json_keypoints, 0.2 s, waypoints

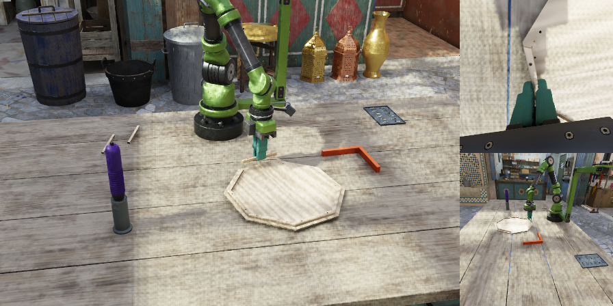R 271 83 811, 0 1 -100, 95 30 0, 8. Camera 1481 -205 1527, -86 14 -50, 16 99 1
{"arm": {"points": [271.5, 82.3, 930.7, 257.8, 78.9, 810.7, 284.3, 87.2, 810.7]}}

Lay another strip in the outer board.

{"arm": {"points": [271.2, 81.4, 918.3, 261.4, 79.1, 798.3, 280.5, 85.1, 798.3]}}
